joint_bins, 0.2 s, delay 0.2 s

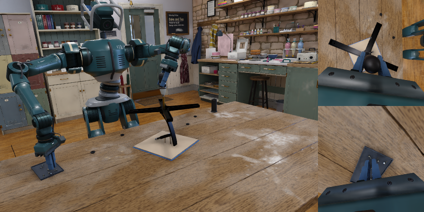R joints 81 58 -121 77 -86 51 -33, 453 -427 29, 0 0 -100, 79 -61 0, 7. L joints 96 38 -91 83 -64 80 121, 510 117 324, -10 -42 -90, -97 23 0, 34. Torso joints 447. Base. Camera 1445 -425 515, -84 47 -27, 50 86 -6

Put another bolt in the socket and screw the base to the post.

126 126 128 126 128 127 136 20 127 128 128 128 127 127 127 0 128 128 128 128
